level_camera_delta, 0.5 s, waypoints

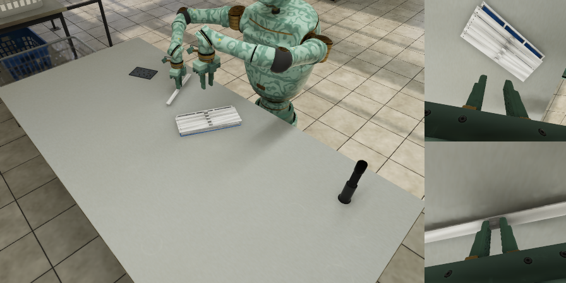R -193 929 1402, 0 100 0, 32 0 95, 17. L -29 712 1083, 0 100 0, 77 0 64, 30. Base. Camera 965, -1 70 72, 100 1 0

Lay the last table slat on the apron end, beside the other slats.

R537468445500528500483 L500500500 B500500500
